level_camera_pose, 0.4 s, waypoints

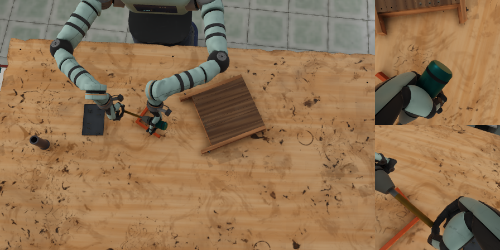R -262 1344 408, 48 79 38, -27 55 -79, 0, tips 15 33 90, 16 44 92, 6 36 58. L -147 1319 311, -45 39 -81, -28 -92 -29, 0, tips 14 -44 99, 20 -44 104, 4 -34 100. Base. Camera 1466, 1 97 25, 100 -1 0
R434836352548579538473555421000t500500500i500500500m500500500 L463830328455539419472408471000t500500500i500500500m500500500 B500500500

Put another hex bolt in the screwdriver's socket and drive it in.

R435836352543580541474555420000t500501500i500498498 L463830328455539420472408471000t510483490i496519490m500502499 B500501500
